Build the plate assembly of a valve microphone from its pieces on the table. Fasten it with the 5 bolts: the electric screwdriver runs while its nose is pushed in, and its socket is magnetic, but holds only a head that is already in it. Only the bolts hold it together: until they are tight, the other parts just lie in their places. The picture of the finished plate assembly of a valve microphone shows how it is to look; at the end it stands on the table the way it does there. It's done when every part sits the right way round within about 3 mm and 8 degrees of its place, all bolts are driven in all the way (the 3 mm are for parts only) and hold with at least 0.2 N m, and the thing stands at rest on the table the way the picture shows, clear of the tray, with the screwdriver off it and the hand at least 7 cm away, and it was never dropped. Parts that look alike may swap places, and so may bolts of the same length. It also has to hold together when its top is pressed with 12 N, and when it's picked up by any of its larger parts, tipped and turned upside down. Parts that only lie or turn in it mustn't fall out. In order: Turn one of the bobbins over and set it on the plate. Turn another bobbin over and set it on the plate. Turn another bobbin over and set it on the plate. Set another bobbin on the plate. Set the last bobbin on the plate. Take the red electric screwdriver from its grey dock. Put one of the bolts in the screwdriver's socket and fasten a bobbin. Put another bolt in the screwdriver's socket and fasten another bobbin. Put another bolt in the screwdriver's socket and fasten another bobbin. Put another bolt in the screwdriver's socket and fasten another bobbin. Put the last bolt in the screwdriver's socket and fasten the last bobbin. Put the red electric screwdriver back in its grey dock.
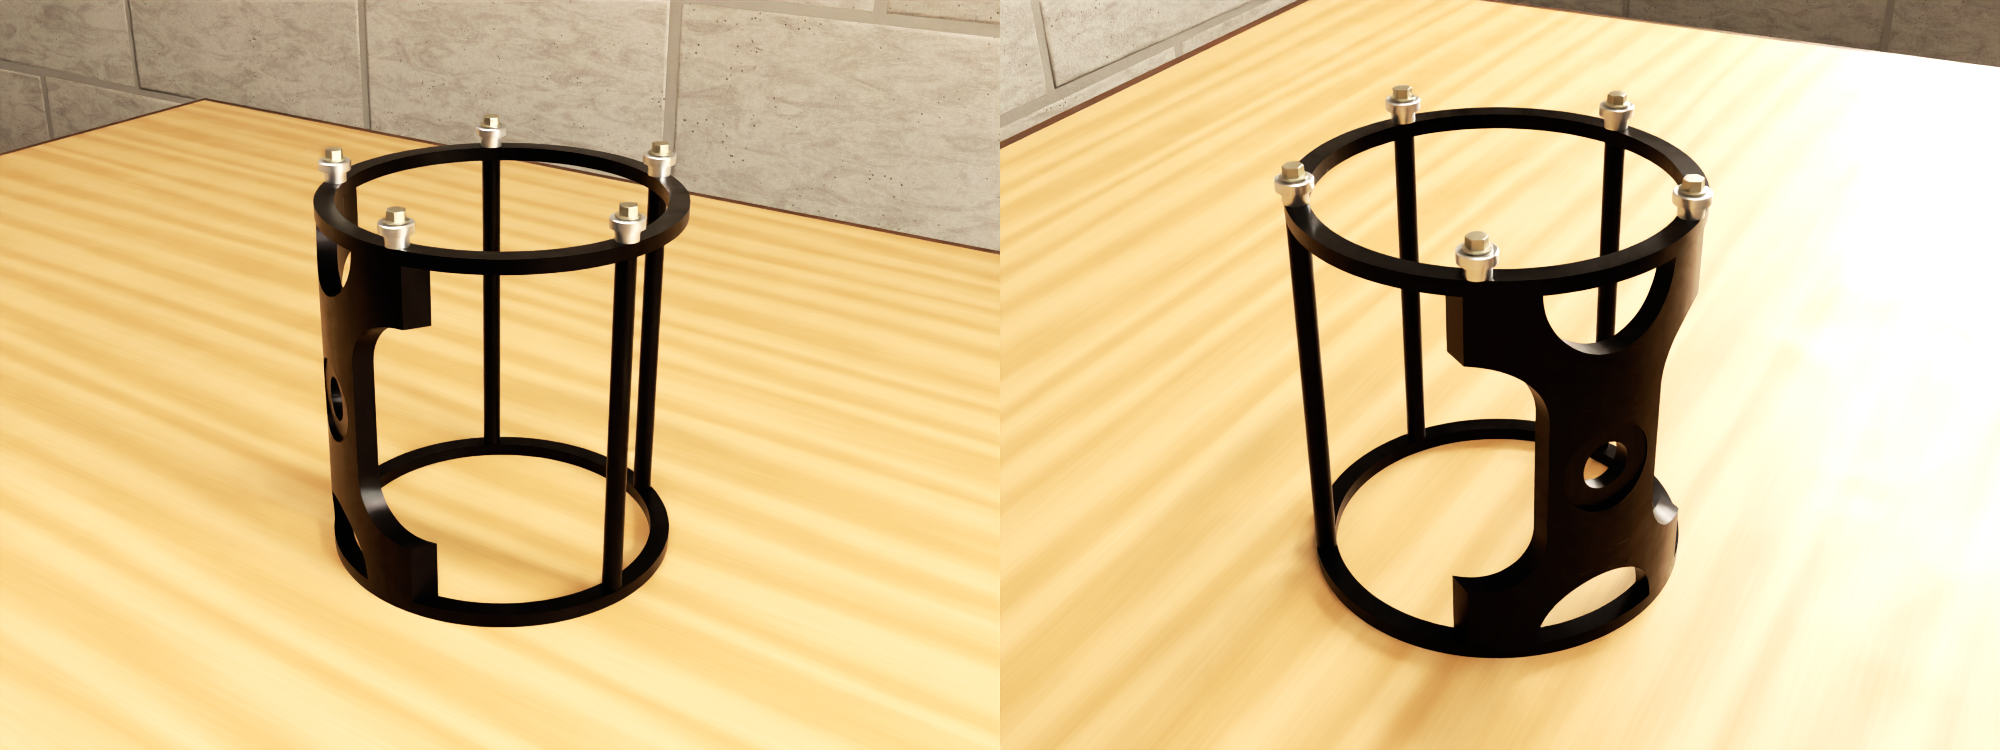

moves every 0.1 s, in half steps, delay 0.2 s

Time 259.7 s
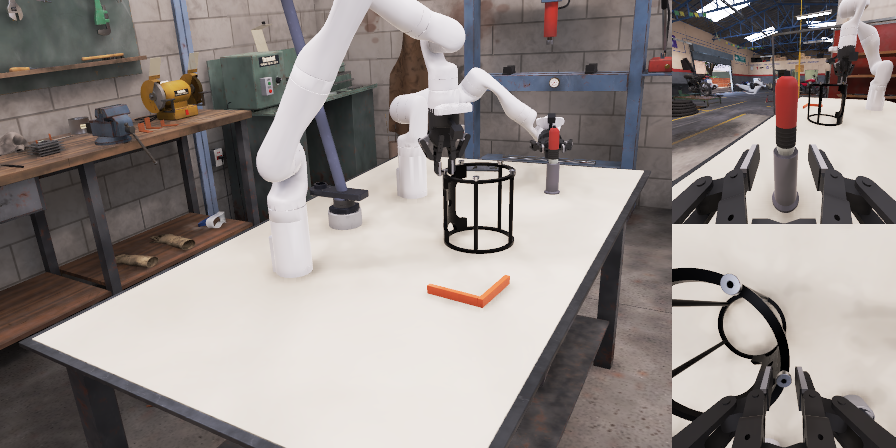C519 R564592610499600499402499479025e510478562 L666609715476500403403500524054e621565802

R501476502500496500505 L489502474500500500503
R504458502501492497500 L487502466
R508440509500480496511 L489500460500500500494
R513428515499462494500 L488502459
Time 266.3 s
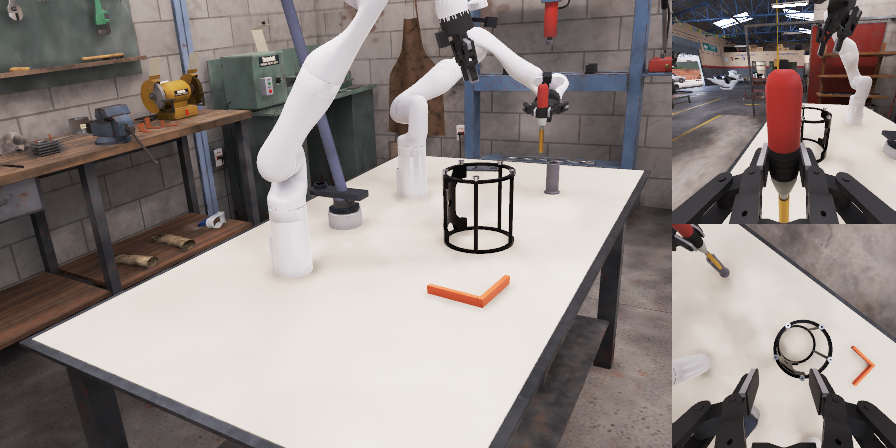C519 R582538627526597501507499400056e516481563 L643571679456508410410501544030e621528790

L447468436503518501500
L446468439500518500500
L446468439500518500500
L444470435498518501500
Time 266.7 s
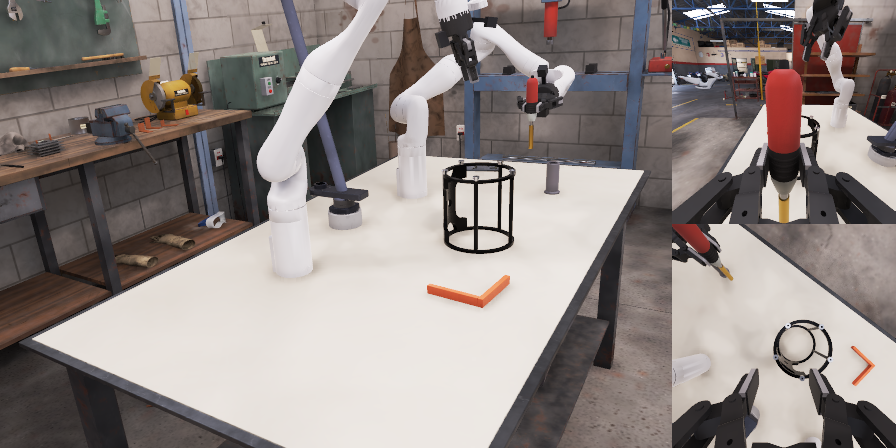C519 R582538627526596501507499400056e516481563 L631565665445510417417500556030e626522781

L441468435499518503500
L440470436499518503500
L440470436498518504500e528486437
L441468435496518505500
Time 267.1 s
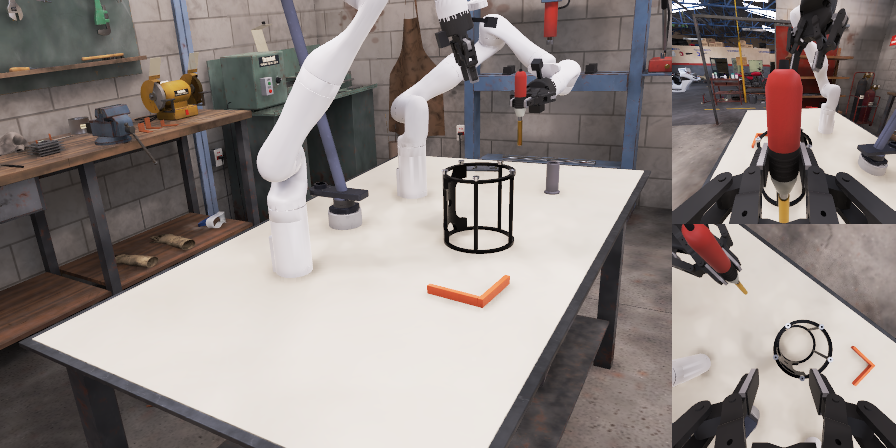C519 R582538627526596501507499400056e516481563 L618558651433509426426499567030e632518769

L440468436495518503500
L442470439495516503500
L449476444496514505500
L458482451496510505500
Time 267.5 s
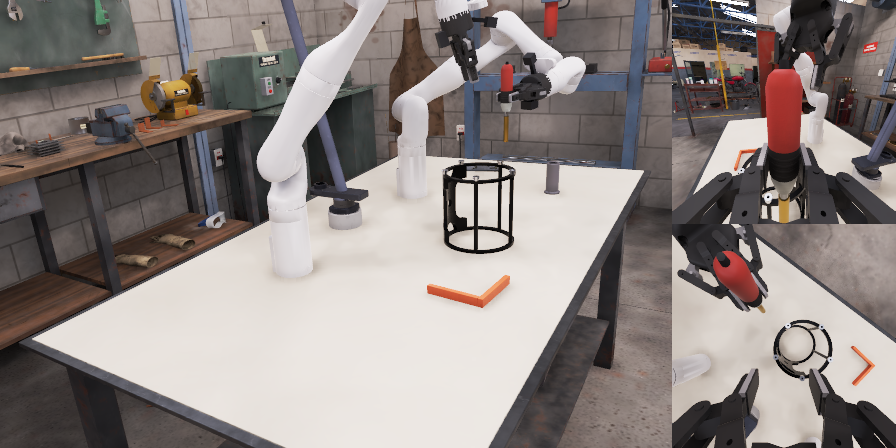C519 R582538627526596501507499400056e516481563 L605552637424505435435499576030e638517755

L464490458
L471496470
L480498481500500500500
L491500489
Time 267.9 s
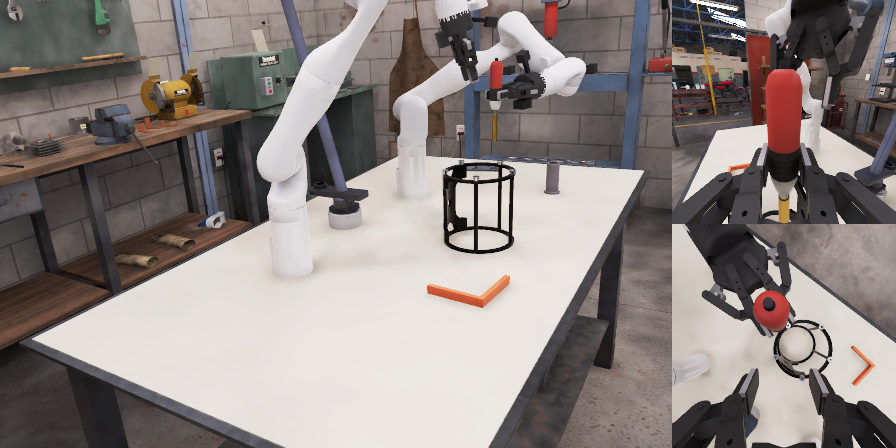C519 R582538627526596501507499400056e516481563 L597549628421502439439499579030e641518746

hold
hold
hold
hold
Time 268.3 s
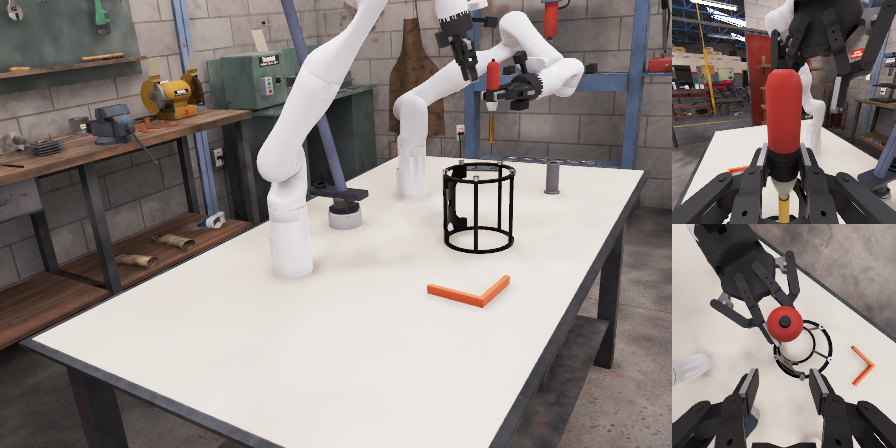C519 R582538627526596501507499400056e516481563 L596550626421502439439499579030e642518745

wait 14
R504502500
R512502500
R522504501
R529506502
R534508503500500500497
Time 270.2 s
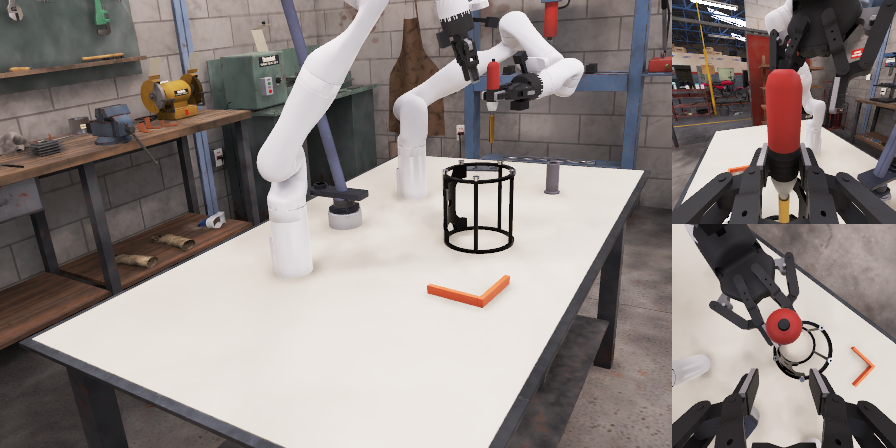C519 R584538627526596501507499400056e518482564 L596550626421503439439499579030e642518745

R536506502
R534506503500500500504
R532504503
R529506502
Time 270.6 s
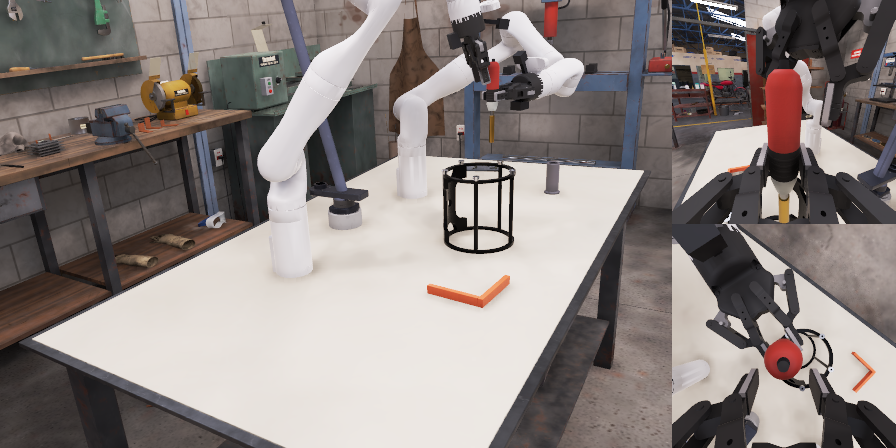C519 R591539628526597501507499400050e524485567 L596550626421503439439499579030e642518745

R522502501
R511500503
hold
R503500501499500498503
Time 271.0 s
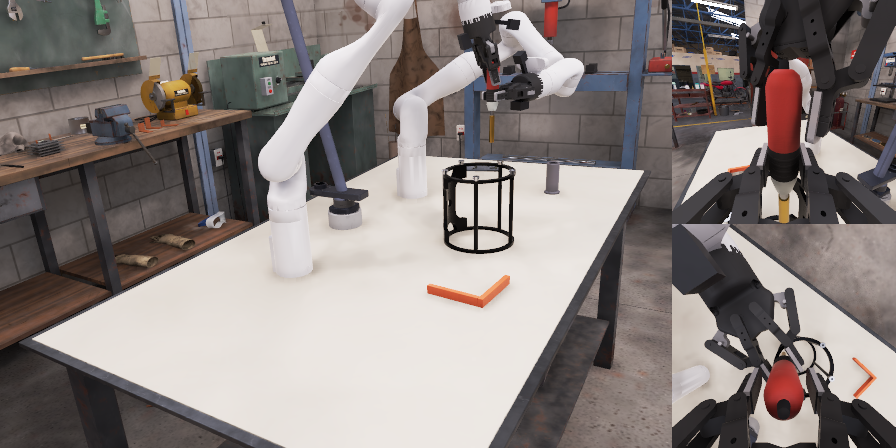C519 R596540628526597501507499400050e527487569 L596550626421503439439499579030e642518745

R500500500499500498460
R500500500500500500460
R500498500502500499460
R500500500500500500460
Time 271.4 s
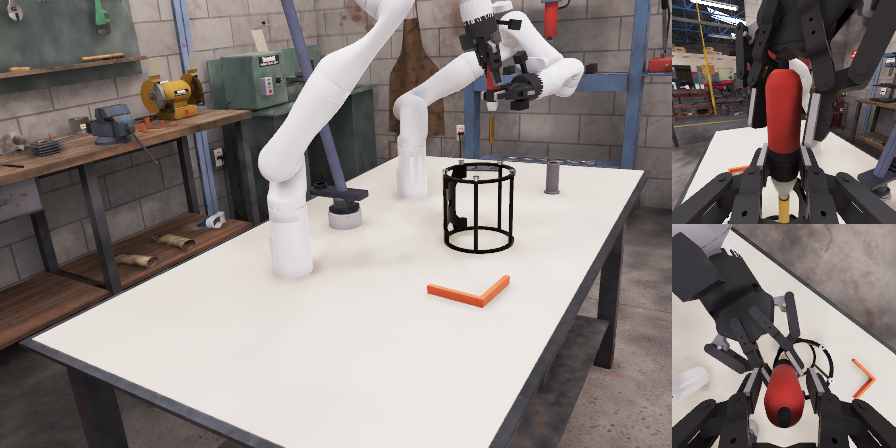C519 R597540628526596500507499400051e527487569 L596550626421502439439499579030e642518745

hold
hold
hold
hold
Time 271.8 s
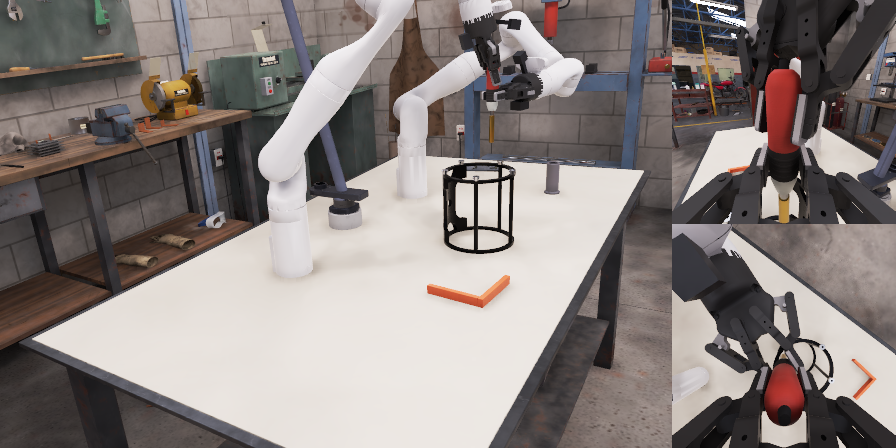C519 R597540628526596501507499400031e527487569 L596550626421502439439500579030e642518745

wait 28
L500500500501500502518
hold
hold
hold
hold
L506500506
